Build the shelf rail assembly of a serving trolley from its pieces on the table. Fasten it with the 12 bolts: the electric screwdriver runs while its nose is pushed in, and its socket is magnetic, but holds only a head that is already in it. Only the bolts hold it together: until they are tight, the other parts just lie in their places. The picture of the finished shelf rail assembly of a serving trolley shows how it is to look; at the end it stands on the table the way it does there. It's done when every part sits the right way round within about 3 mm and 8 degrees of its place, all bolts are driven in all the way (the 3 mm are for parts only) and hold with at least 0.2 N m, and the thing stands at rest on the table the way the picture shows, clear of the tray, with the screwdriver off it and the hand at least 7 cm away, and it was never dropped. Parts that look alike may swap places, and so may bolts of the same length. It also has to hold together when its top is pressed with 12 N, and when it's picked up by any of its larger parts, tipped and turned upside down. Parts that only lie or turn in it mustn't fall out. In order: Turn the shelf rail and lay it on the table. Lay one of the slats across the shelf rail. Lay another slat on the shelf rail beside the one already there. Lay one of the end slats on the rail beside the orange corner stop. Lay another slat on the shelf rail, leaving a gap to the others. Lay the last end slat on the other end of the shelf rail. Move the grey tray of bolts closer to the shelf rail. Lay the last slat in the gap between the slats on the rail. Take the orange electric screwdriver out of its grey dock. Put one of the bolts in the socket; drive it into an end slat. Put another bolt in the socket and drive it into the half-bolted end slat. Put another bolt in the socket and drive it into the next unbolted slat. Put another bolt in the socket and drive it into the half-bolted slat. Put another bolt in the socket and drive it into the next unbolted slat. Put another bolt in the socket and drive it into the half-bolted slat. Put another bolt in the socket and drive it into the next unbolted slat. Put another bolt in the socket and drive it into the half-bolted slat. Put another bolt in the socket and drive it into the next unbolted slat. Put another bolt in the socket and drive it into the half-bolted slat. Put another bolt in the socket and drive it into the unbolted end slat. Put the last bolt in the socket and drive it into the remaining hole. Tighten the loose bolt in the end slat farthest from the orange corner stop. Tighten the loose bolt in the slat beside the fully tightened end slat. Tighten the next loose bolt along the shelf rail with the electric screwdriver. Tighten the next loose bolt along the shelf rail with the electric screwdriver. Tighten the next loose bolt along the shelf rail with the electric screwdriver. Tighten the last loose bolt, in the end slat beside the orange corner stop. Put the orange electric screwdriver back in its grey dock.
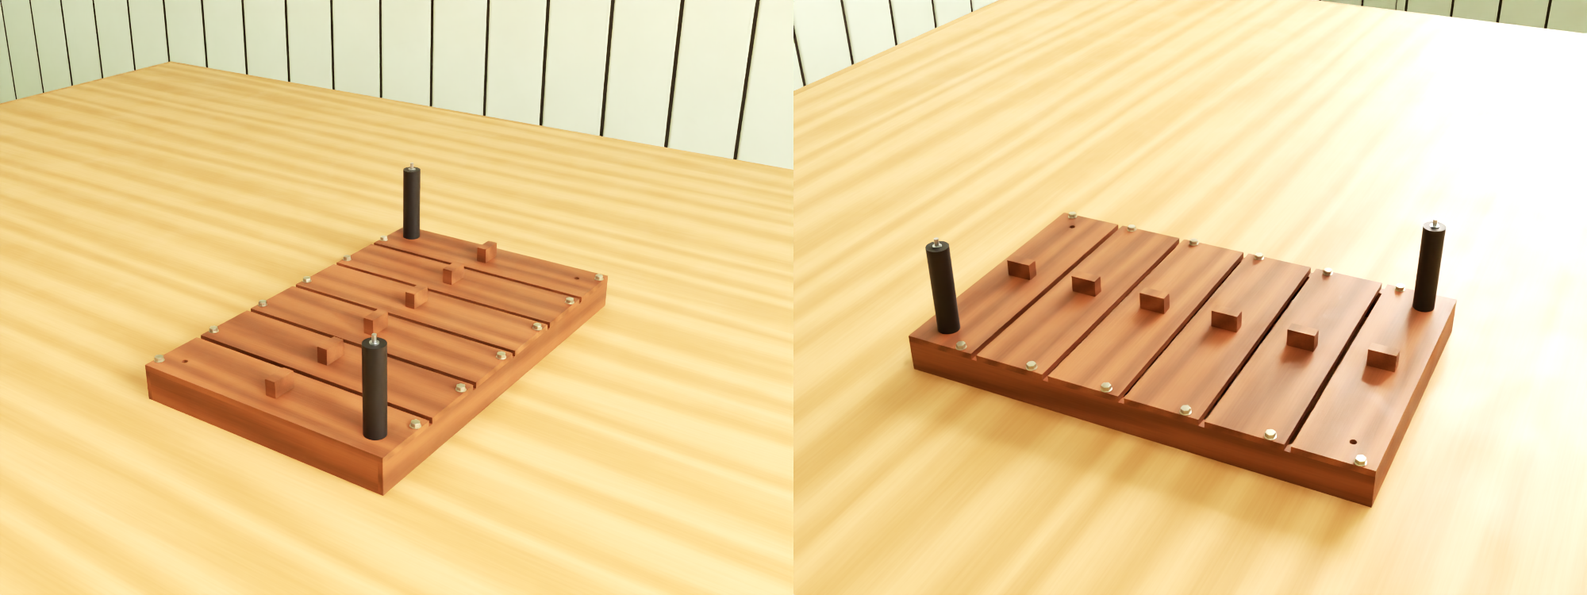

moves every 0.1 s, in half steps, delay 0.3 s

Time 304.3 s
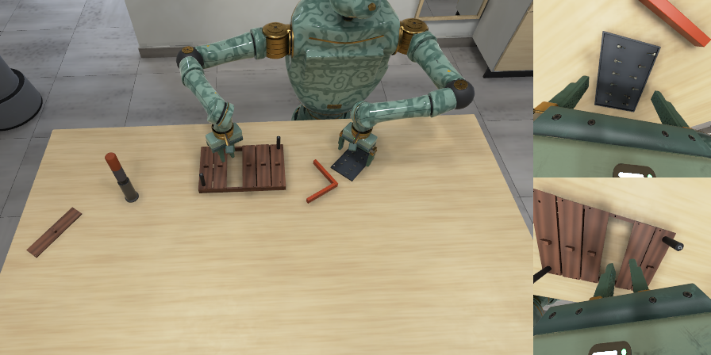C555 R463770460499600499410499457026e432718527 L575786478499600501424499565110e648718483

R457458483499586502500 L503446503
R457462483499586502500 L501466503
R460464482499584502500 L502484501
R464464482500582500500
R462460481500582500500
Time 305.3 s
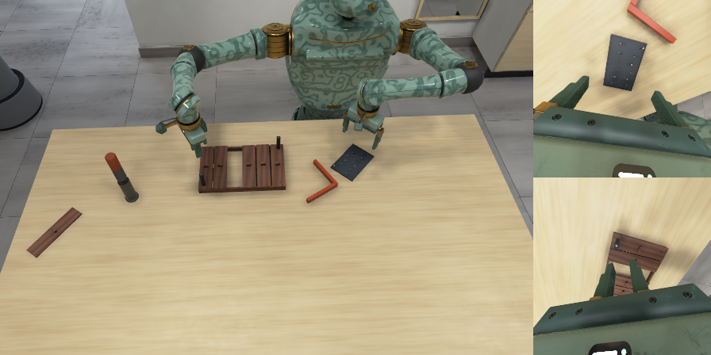C555 R439749449498600500457499590026e435713521 L576764478499600501424499565110e649704485

R458460481499586502500e524458473
R457460483501584503500
R462462487499574502500e528462472 L499498502
R470474488499560502500 Le500508494
R478480489499542502500e521476480
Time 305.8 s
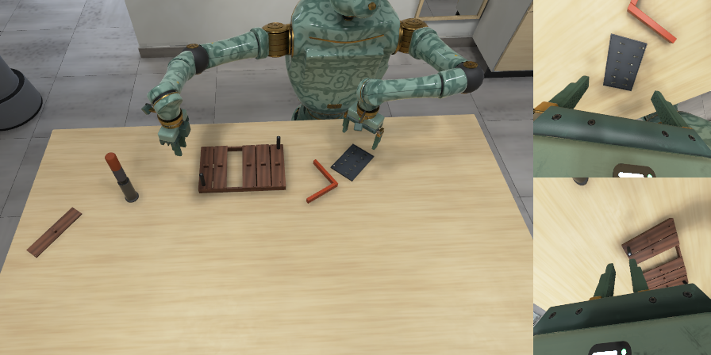C555 R428740445500600502533499594026e440706514 L576764478499600501424499565110e649703485

R486490492502528501500 Le502508494
Re509484495
R499502504499504502500
hold
hold
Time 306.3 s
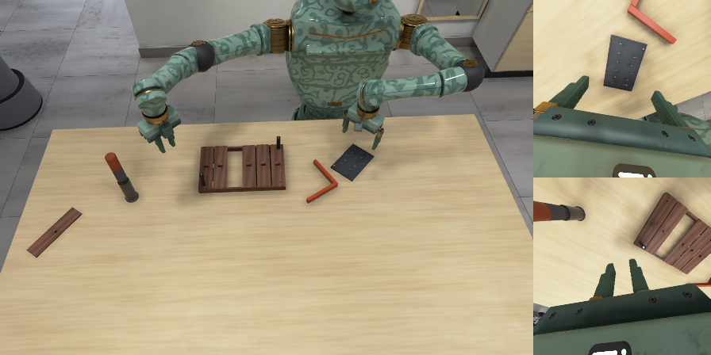C555 R420732442500600502574499567026e446699507 L575764477499600500424499565110e649702486

hold
hold
B500497501
B499490503
B498481505
